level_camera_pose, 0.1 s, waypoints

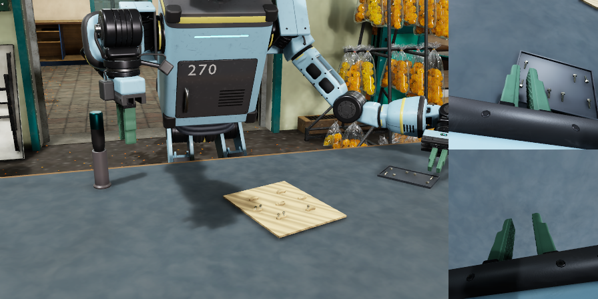R -193 275 888, 0 100 -1, 50 -1 -87, 26. L 596 473 1231, -48 50 -72, -83 1 56, 11. Base. Camera 513, 0 32 95, 100 0 0
R452569472500600499550499413026 L649618558452550428417501556011 B500500500

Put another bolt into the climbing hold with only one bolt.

R452569472500600500550500414026 L650621558452550428417500555011
